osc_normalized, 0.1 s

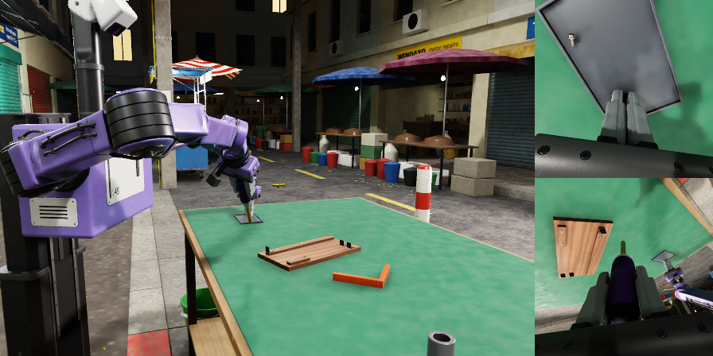R 404 122 1006, 2 68 -74, -94 27 22, 31. L 304 781 775, 0 0 -100, -98 20 0, 6. Base. Camera 603 -950 1203, -12 98 -15, 99 12 0

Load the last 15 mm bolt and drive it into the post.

[0.000, 0.000, 0.000, 0.000, 0.000, 0.000, 0.54, -0.004, -0.015, 0.000, 0.000, 0.000, 0.000, 0.86, 0.000, 0.000, 0.000]
